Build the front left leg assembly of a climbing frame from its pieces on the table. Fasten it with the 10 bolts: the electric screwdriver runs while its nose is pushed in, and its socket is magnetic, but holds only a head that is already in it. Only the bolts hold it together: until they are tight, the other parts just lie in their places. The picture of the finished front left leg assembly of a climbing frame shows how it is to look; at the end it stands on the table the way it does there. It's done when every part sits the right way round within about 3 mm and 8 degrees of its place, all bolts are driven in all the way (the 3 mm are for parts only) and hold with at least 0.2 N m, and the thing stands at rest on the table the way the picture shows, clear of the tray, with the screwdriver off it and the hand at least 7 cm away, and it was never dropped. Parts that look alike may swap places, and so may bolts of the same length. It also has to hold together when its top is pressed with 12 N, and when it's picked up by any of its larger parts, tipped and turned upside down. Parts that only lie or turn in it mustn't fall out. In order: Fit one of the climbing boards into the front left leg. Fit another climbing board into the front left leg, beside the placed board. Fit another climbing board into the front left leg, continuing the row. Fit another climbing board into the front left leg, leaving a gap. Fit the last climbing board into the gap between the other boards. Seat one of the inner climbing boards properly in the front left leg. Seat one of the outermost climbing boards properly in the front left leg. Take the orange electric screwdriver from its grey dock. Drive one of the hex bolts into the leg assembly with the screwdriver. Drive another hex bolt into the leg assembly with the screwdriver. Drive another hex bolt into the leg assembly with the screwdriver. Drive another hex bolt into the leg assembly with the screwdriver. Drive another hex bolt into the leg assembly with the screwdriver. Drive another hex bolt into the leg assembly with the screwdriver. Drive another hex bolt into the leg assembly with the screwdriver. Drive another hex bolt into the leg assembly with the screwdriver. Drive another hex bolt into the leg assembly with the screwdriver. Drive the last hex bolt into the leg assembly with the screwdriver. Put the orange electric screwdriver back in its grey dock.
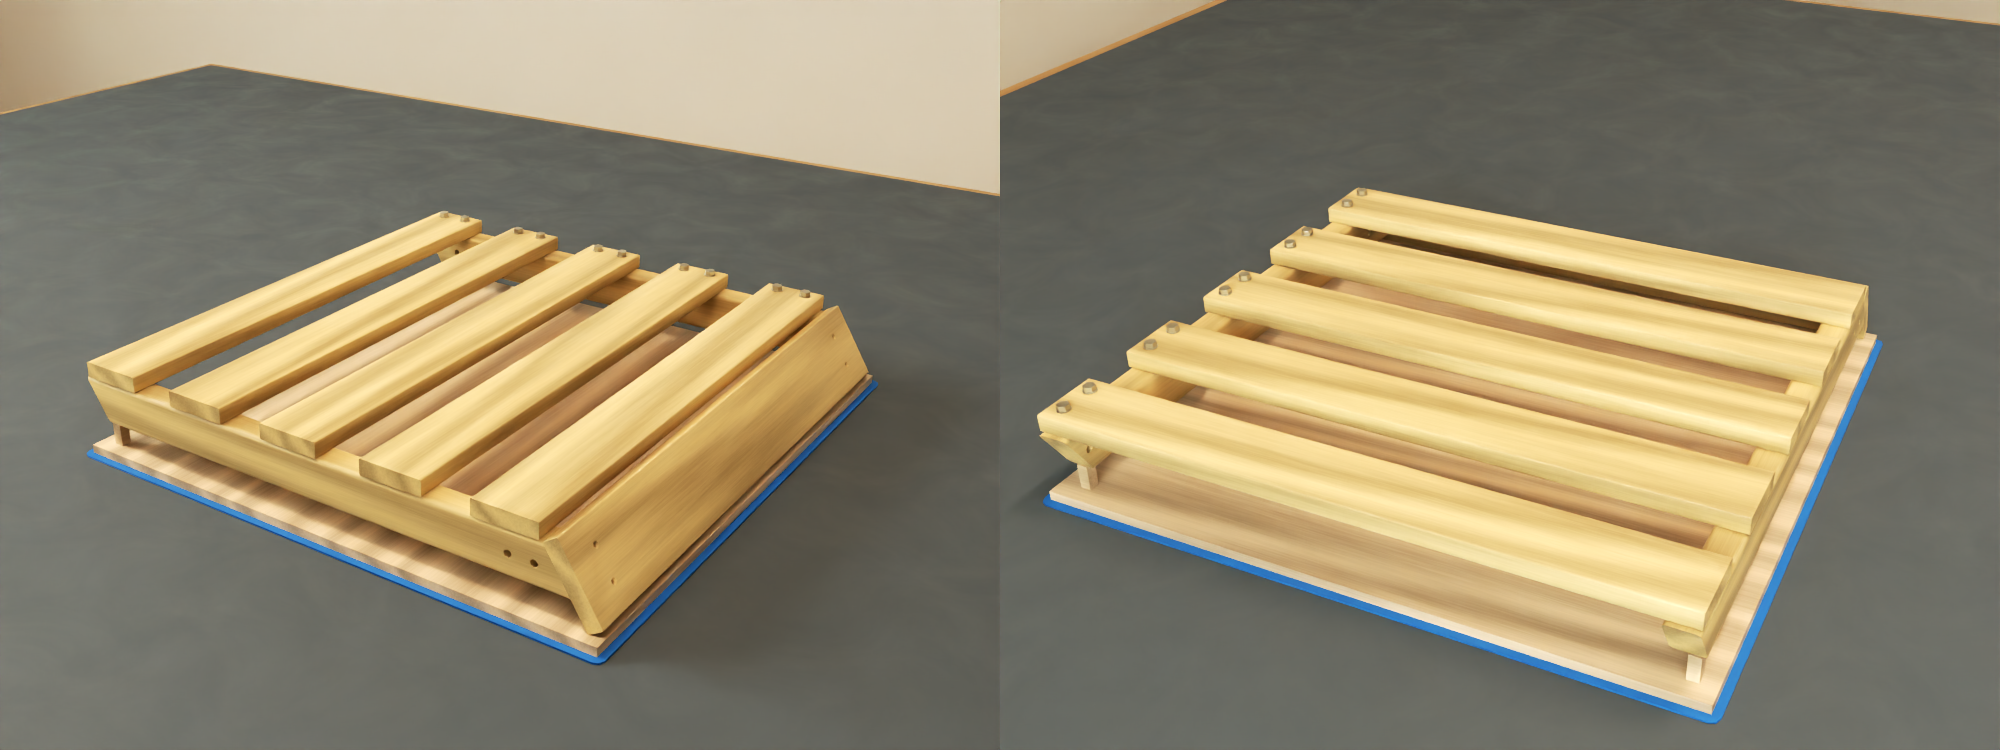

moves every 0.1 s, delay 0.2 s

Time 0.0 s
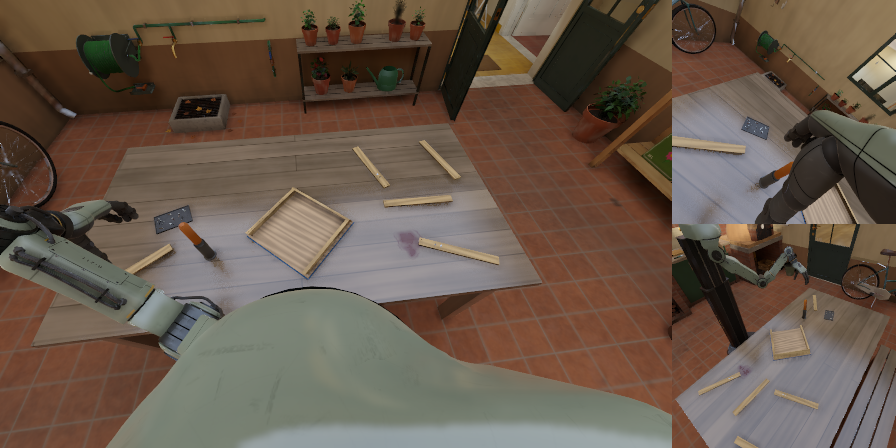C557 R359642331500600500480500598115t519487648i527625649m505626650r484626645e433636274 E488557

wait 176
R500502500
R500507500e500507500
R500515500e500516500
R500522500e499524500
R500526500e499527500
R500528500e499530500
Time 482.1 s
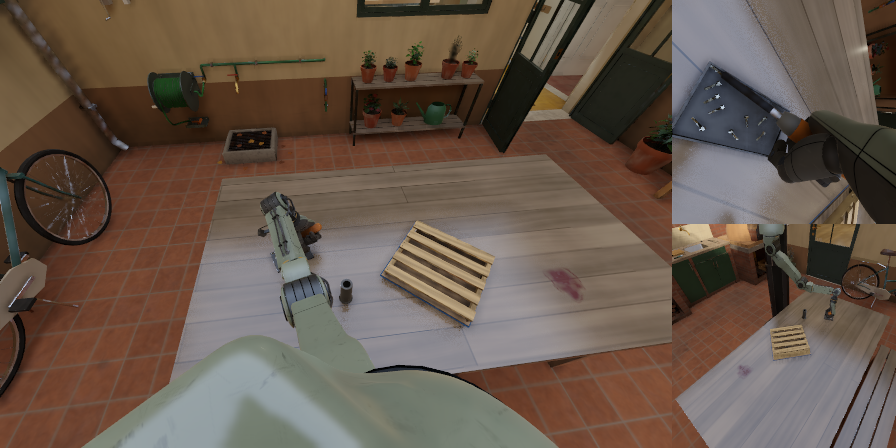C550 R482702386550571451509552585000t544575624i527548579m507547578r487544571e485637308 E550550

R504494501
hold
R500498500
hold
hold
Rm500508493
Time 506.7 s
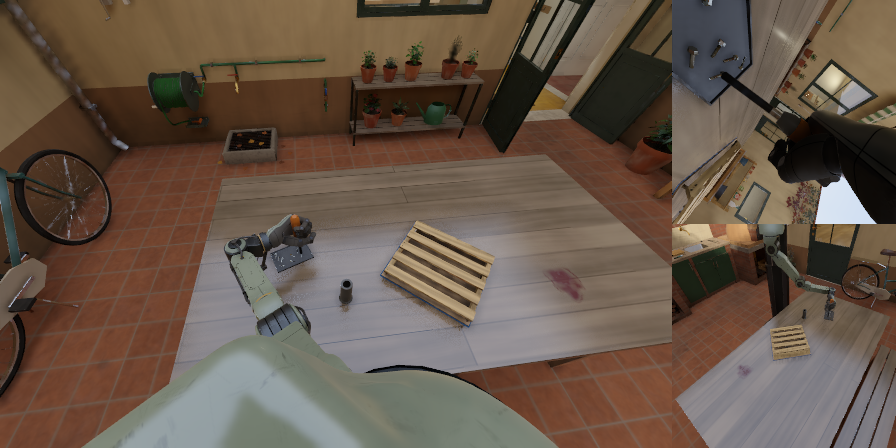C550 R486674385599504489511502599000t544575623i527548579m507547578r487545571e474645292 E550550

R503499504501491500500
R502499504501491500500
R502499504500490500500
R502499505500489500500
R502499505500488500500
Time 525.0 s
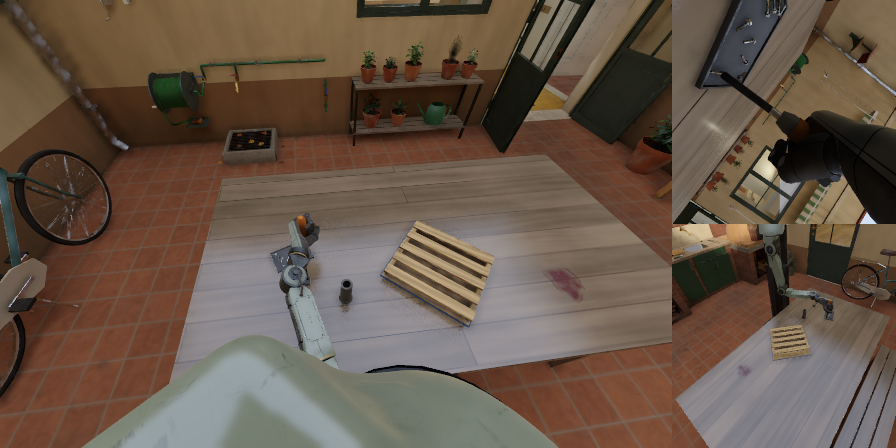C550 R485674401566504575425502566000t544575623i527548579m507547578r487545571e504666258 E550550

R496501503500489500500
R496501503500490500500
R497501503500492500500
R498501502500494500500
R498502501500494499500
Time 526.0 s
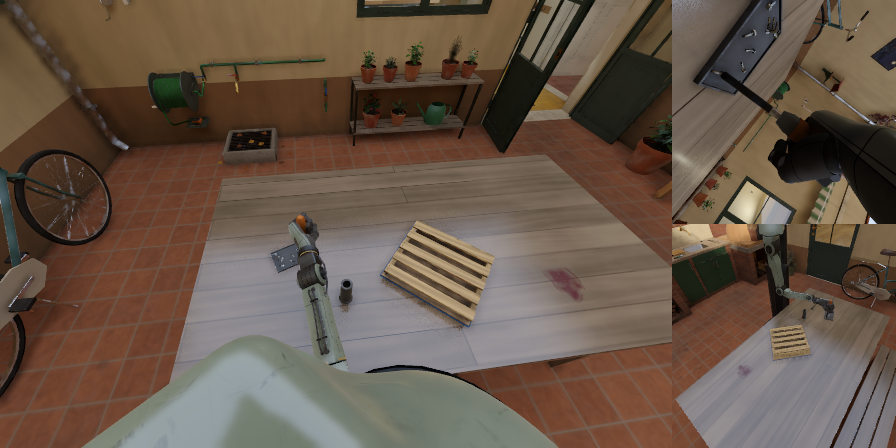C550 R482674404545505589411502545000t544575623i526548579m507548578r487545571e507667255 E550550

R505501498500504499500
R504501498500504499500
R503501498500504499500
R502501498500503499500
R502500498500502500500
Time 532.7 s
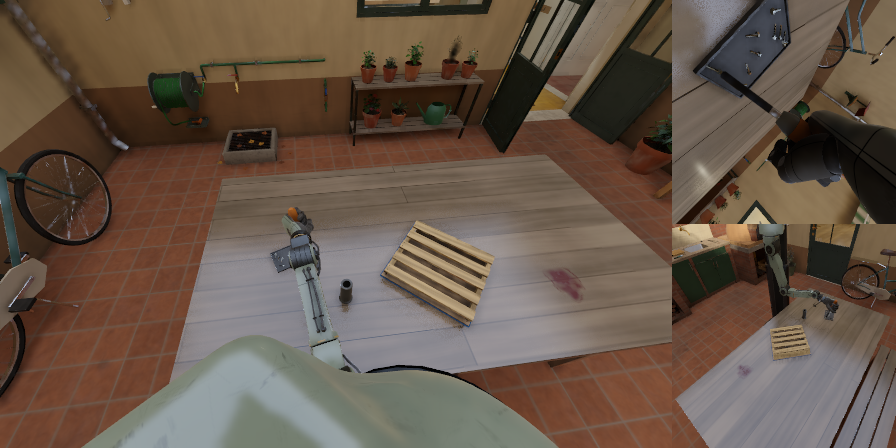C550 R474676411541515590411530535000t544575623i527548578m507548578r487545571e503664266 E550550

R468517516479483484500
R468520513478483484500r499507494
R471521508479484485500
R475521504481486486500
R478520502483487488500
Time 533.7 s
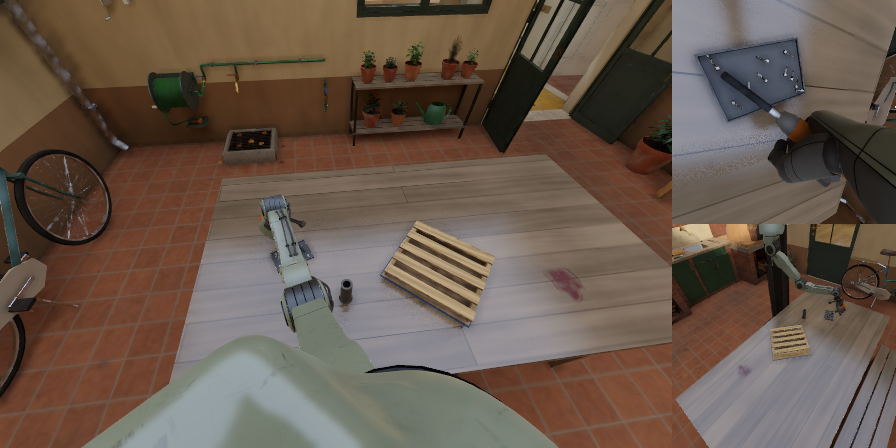C550 R445700419513557581441571460000t544575623i527548579m507548578r486545571e485639306 E550550

R500500499
R500500500
R500501500499500500500
Rm500508493
hold
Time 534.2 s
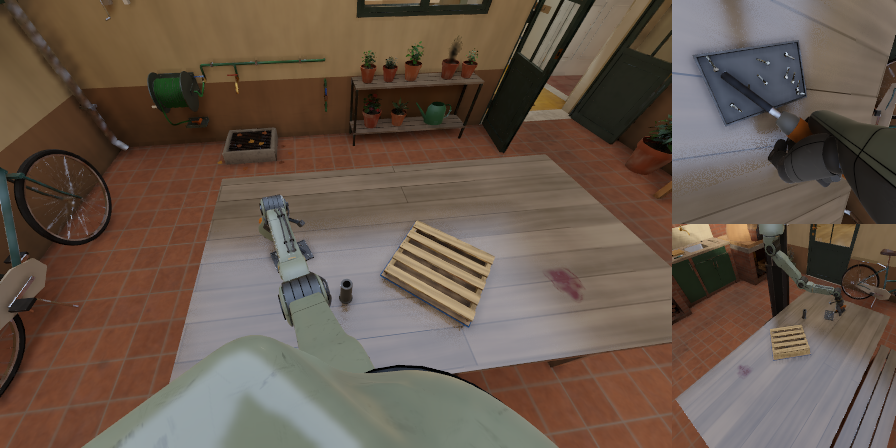C550 R445702418513559580443570457000t544575623i527549579m508548578r486545571e484636308 E550550

hold
Rm499508494
hold
Ri501507492
hold
hold
Rr500508494
hold
hold
hold
hold
hold
hold
hold
Rm501509494
hold
hold
hold
Ri501506491
hold
Rm499508494r499508495
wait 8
Rr499507494
Ri501507492
hold
hold
hold
hold
Rm500508494
hold
hold
hold
hold
hold
Ri500507492
R501498500
R502496501501502500500
R505493502504505501500
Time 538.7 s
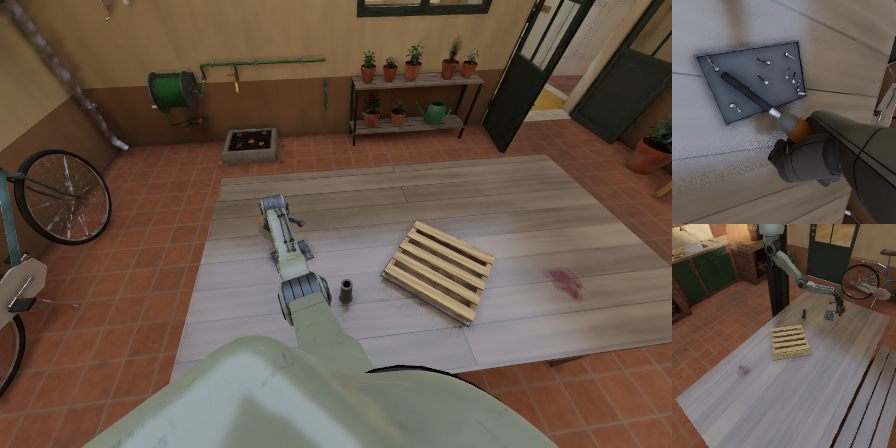C550 R445703418513559579443570457000t544575623i527548578m507548578r487545571e484636308 E550550

R511489502508510503500i501508491
R518483503512515505500
R523478502515518506500i501507492m501508493
R527474500518521507500
R529474497519522507500
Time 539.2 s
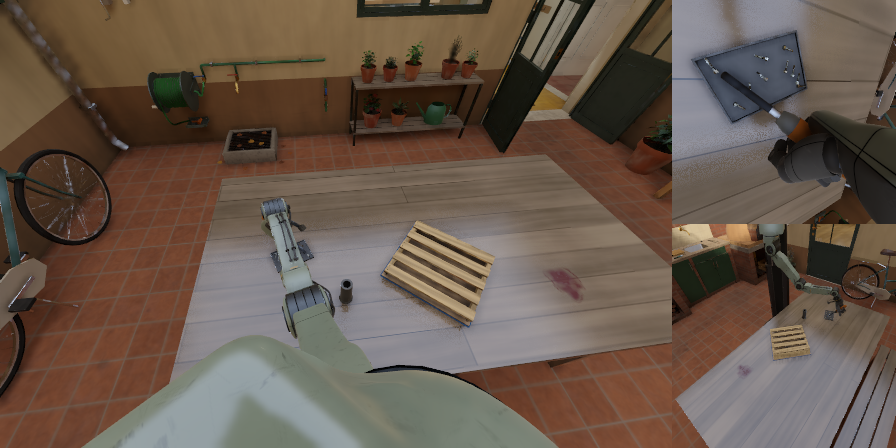C550 R452696420525548584433571479000t544575623i527549578m507548578r487545571e488645299 E550550

R528476493519523506500
R527478490519523506500r499508495
R526480487519522506500m500508494
R525482484518521506500
R523484482517520506500
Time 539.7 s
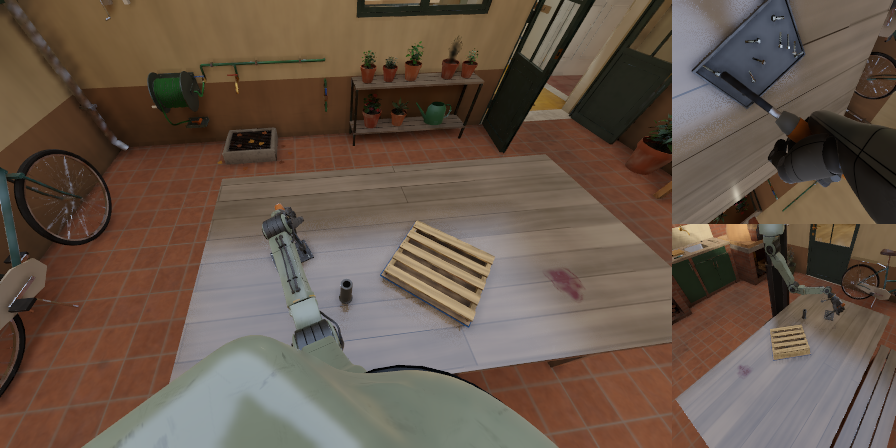C550 R469682418555524580426559533000t544575623i527548578m508548578r487545571e493656283 E550550

R522486480517520505500m499508494
R520488478516520505500
R518491477516520505500
R518492474517520505500
R516493472517520506500
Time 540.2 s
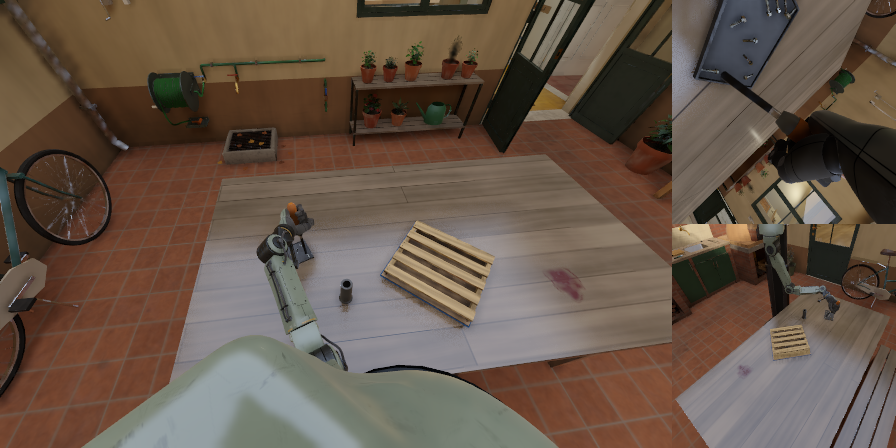C550 R482673406580510560441533573000t544575623i527548578m507548578r486545571e494661273 E550550

R514497475515519505500
R510500480512515504500
R506502487508510502500
R502503493503506501500r500507494
R501502497501503501500
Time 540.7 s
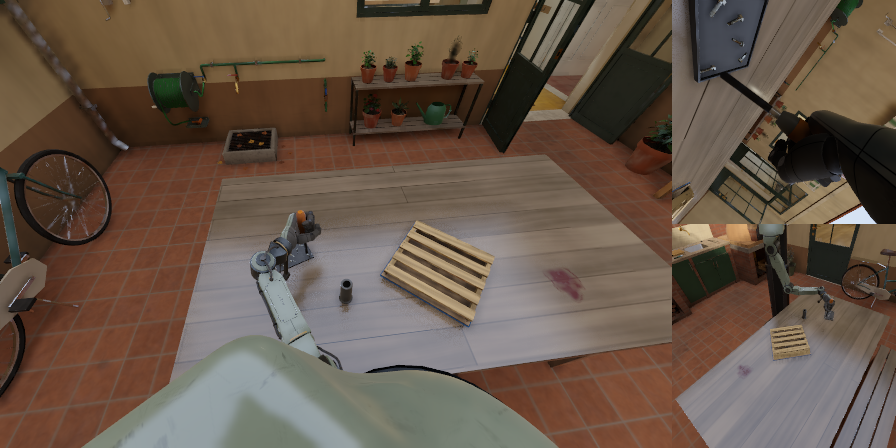C550 R491670394593505536464507593000t544575623i527548578m507548578r486545571e493662270 E550550

R501502498
R501501499m500509494
hold
hold
hold
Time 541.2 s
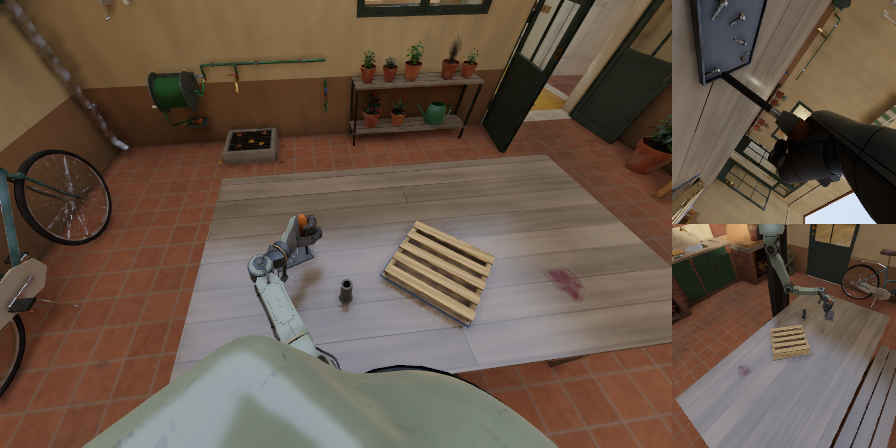C550 R492672391595505531469503595000t544575623i527548578m507548578r487545570e493661270 E550550

hold
Ri501507492
hold
hold
Rr499508495
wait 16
Rr500507494
hold
R500501500
R500502501
R500502501
R500503500
R500503499500500501500
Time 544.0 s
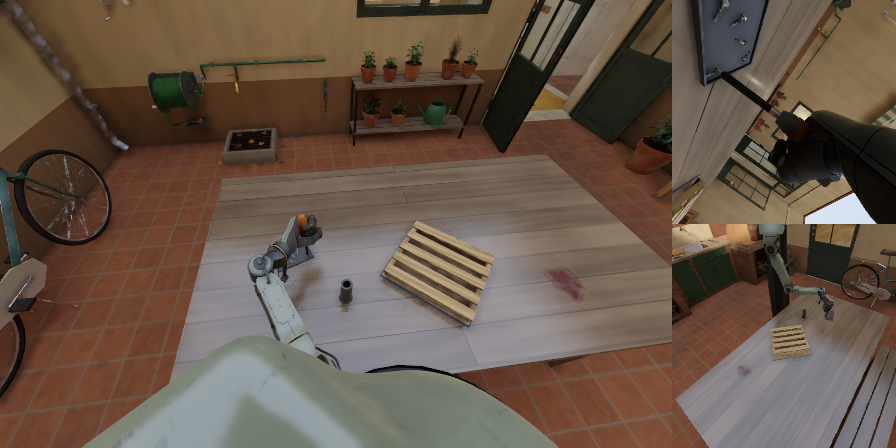C550 R492672392595504531469503595000t544575623i527548578m507548578r487545570e492661271 E550550

R500502499
R500502500r499507494
R500502501500499501500
R500500502500497501500
R500499501500496501500
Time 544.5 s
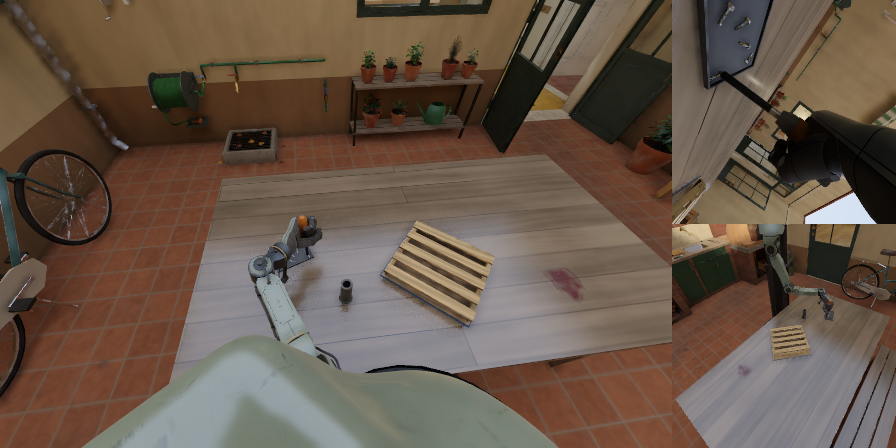C550 R492674392595505531469503595000t544575623i527548578m507548578r487545570e492661271 E550550

R500499501500496501500
R500499502500496500500
R500500502500496500500
R500500502500495501500m500508494r499508495
R499500502500495501500
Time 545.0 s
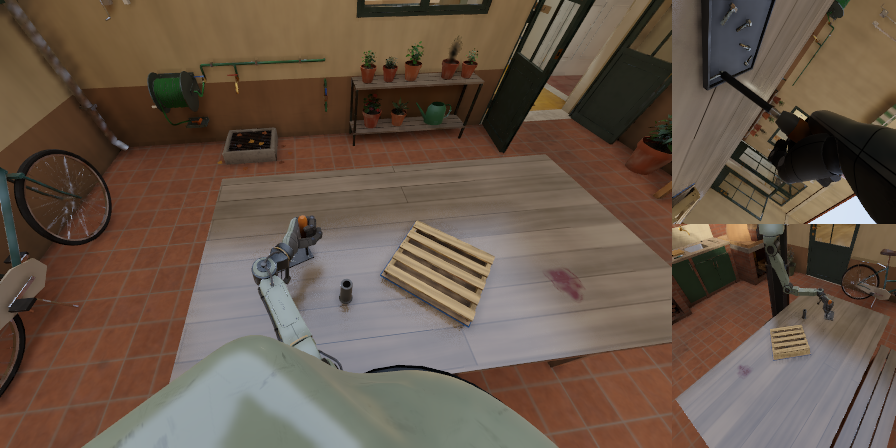C550 R491674393592505538462503592000t544575623i527548578m507548578r487545570e495663268 E550550

R499500502500496500500
R499500502500496500500
R499500502500495501500
R500500502500495501500
R500500502500495500500
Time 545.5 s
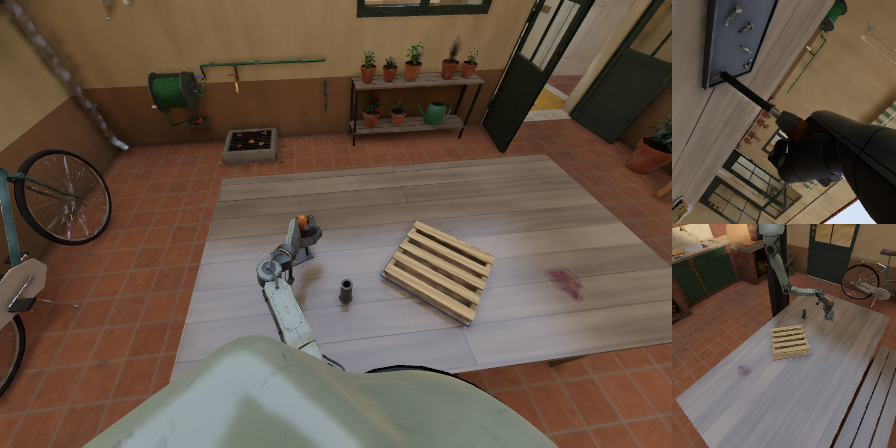C550 R490674395589505546454503589000t544575623i527548578m507548578r486545571e497664265 E550550

R499500502500495500500
R499500501500495500500
R499500501500495500500
R499500502500495500500
R499500503500495500500
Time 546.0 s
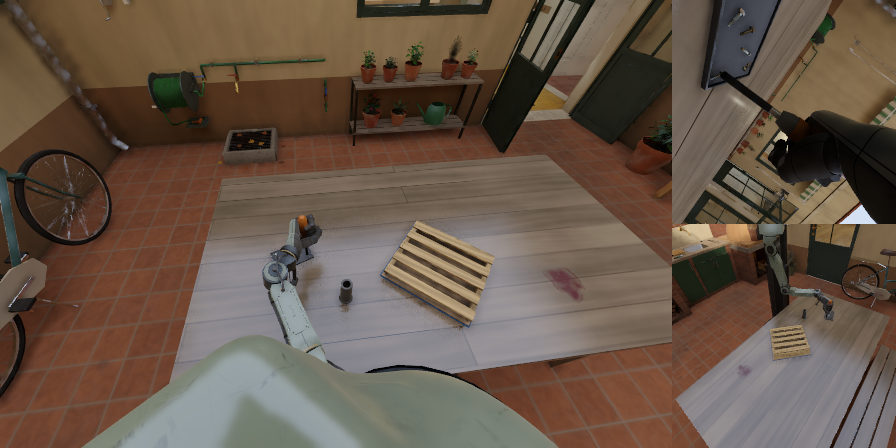C550 R490674396585505553447503585000t544575623i527548578m507548578r486545571e499665263 E550550

R499500502500495500500
R499500502500495500500
R499500502500495500500
R499500502500495500500r500507494
R499500502500494500500
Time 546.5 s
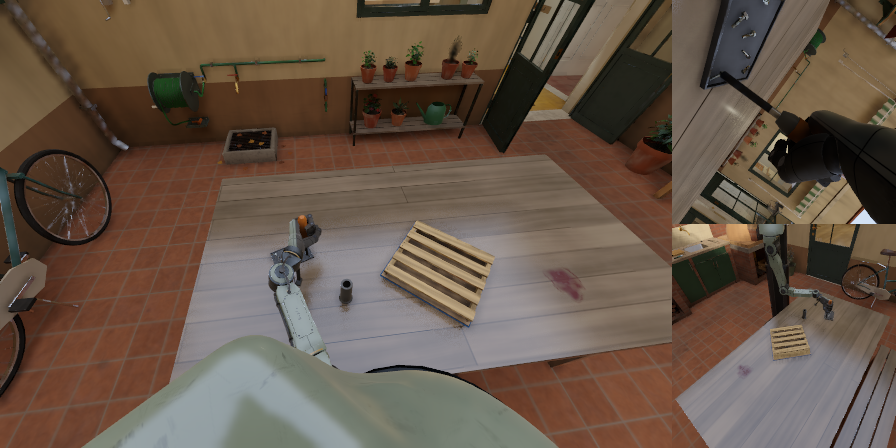C550 R489674398579505561438503579000t544575623i527548578m507548578r486545571e501665261 E550550

R498500502500494500500
R498500502501495500500
R499500502501495500500
R499501503500494500500
R498501503500494500500
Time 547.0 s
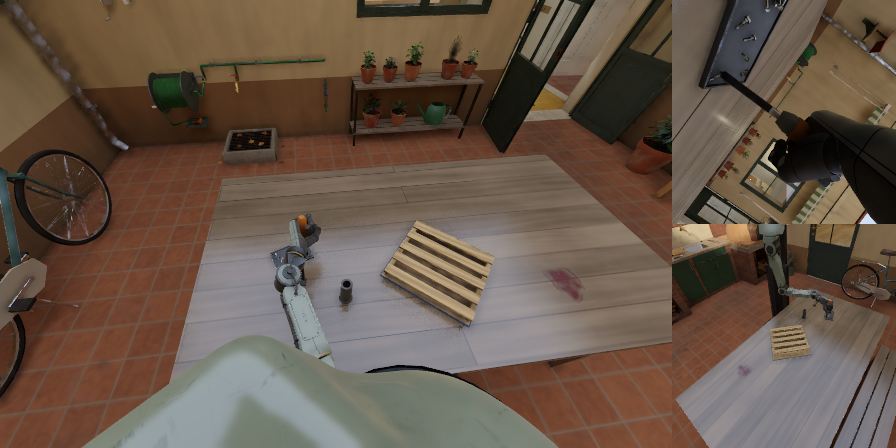C550 R487674399573505568432503573000t544575623i527548578m507548578r487545570e503666259 E550550

R498500502500494499500
R498500502500494499500
R499500502500494500500
R499500502501494500500
hold
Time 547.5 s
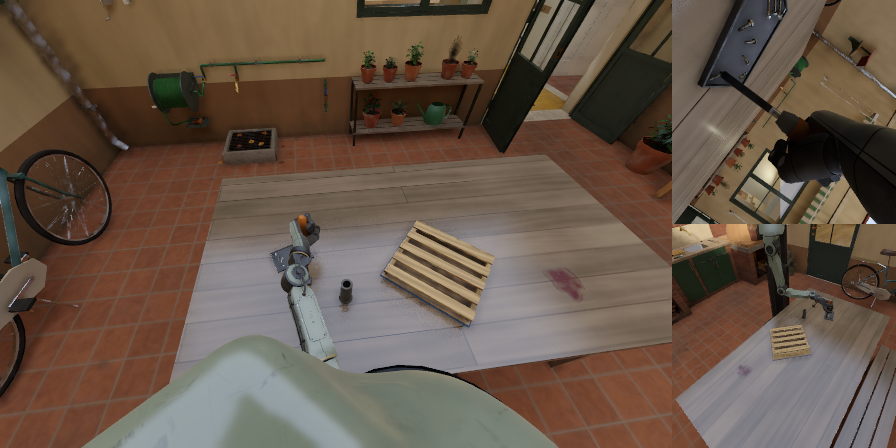C550 R486674401564506576423503564000t544575623i527548578m507548578r487545570e505666257 E550550

R501500500500500499500
R503500499500502499500
R503500499501504500500r499508495
R503500498501504500500
R503500498500504499500
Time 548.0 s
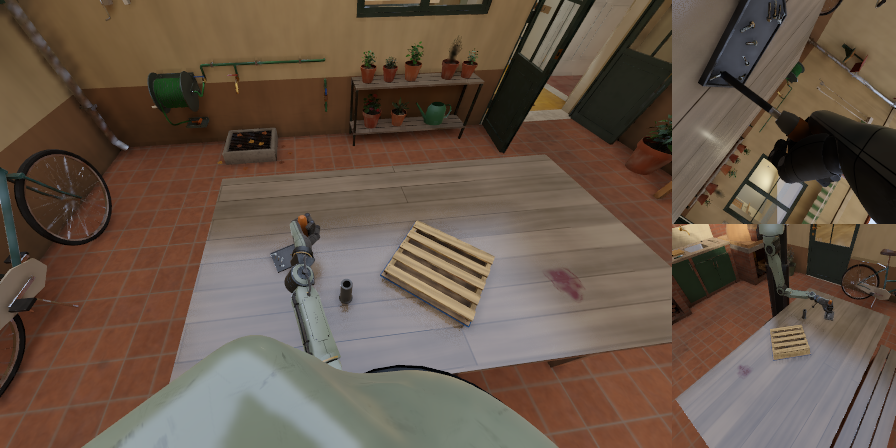C550 R486674401562506578422503562000t544575623i527548578m507548578r487545570e506667256 E550550

R503500499500504499500
R502500499
R502500498500502499500
R502500498500502499500
R501499499
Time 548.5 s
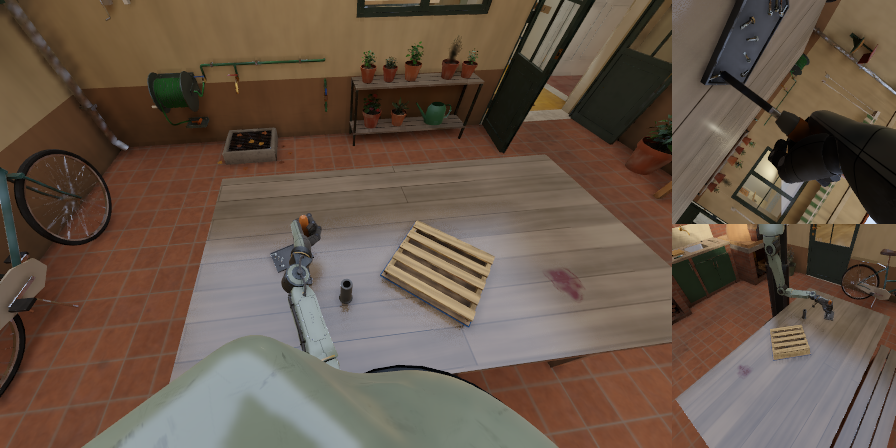C550 R488674400567506574426503567000t544575623i527548578m507548578r487545571e505666257 E550550

R500497500
R500495500
R500494500
R500495500
hold
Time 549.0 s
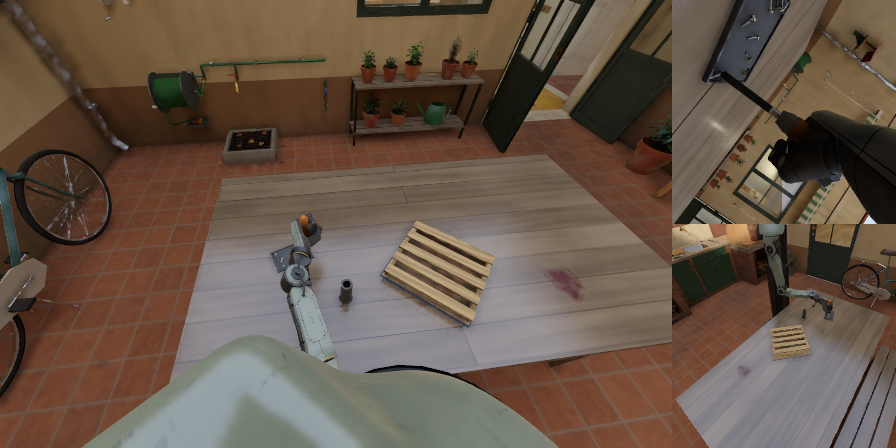C550 R488673400569505573427503568000t544575623i527548578m507548578r487545571e505666257 E550550

hold
hold
Rm499508494
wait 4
Rr499507494
hold
hold
hold
Rm500509494
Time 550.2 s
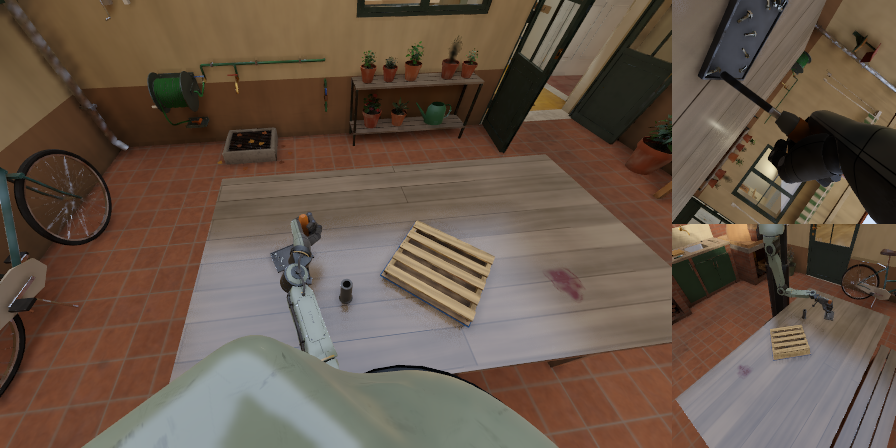C550 R488672400568505573427503568000t544575623i527548578m507548578r487545571e505666257 E550550

hold
hold
hold
hold
hold
hold
Rm500508494
hold
Rr500508495
hold
hold
hold
hold
hold
hold
Rr499507494
hold
Rm501508494
hold
hold
hold
hold
Rm499509494
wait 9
R497500503497498499500
R494500506495496498500
R491500510493494496500
R489501513491491495500r500508495
R487501514490490495500
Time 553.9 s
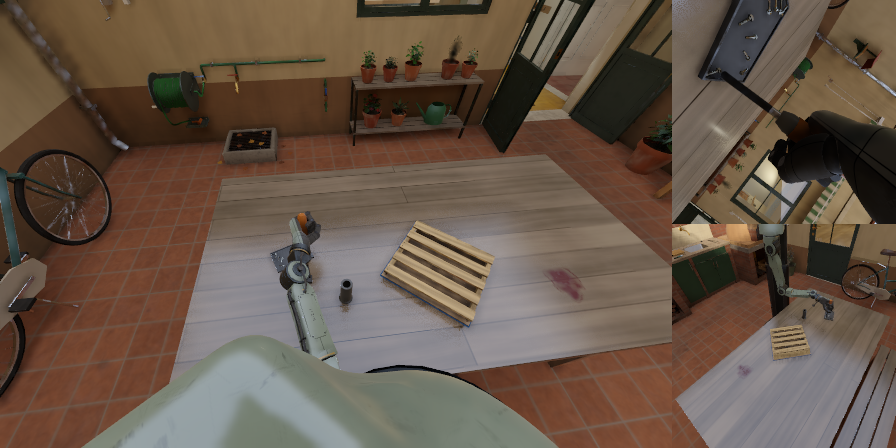C550 R486673402565506576424511564000t544575623i527548578m507548578r487545570e504666259 E550550

R486503513490490495500
R485503514489489494500m500508494
R485504514489489494500
R482505515488488493500
R478508515485485491500r499507495
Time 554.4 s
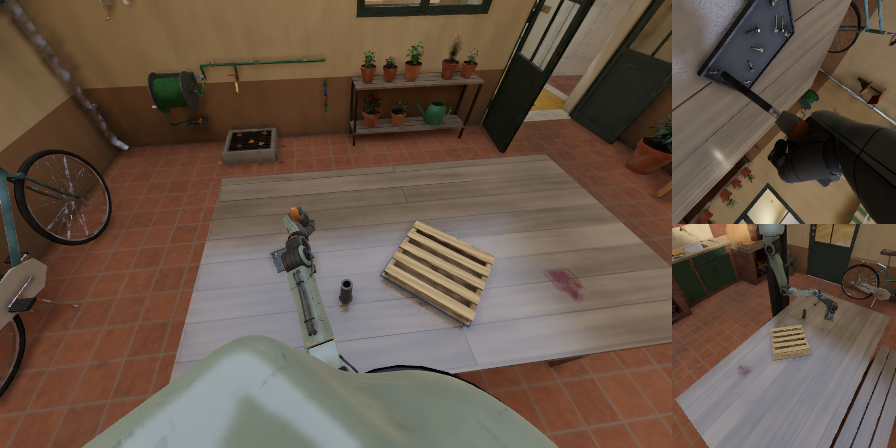C550 R477676411550514585416531544000t544575623i527549578m507548578r487545571e502664268 E550550

R474510515483483490500
R470514513482481490500
R468518511481480489500
R469521507480480488500
R471522504479480488500
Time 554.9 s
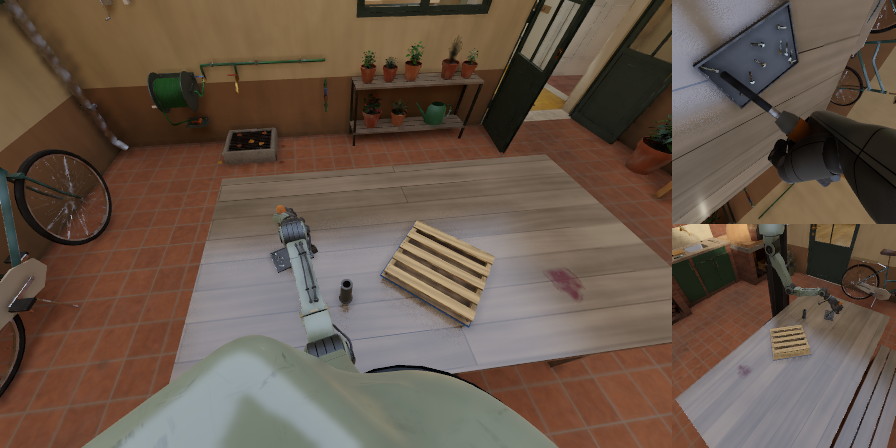C550 R461684418527533591418557504000t544575623i527549578m507548578r487545571e496656286 E550550

R474522500480482489500
R477521497482483490500
R481520495484485491500
R485517495487488493500
R490513496491492495500
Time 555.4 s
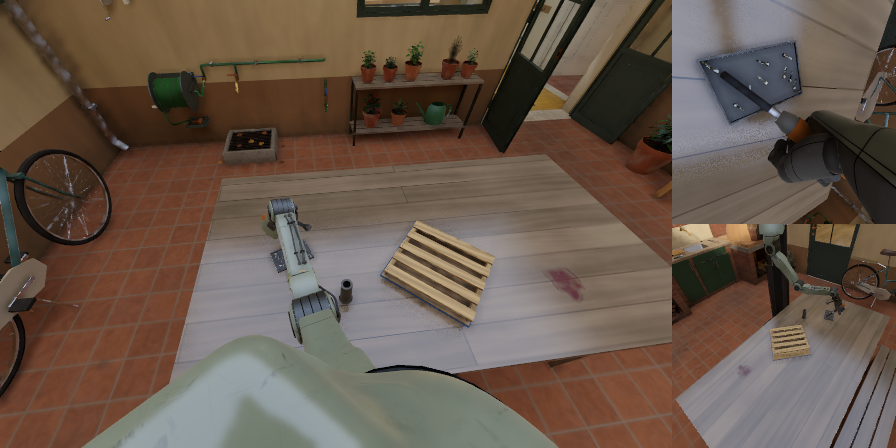C550 R447697417509556582436567462000t544575623i527549578m507548578r487545571e489644301 E550550

R495509497495496497500i500507491
R499505498
Rr499507494
R501500499
R500500500498500500500
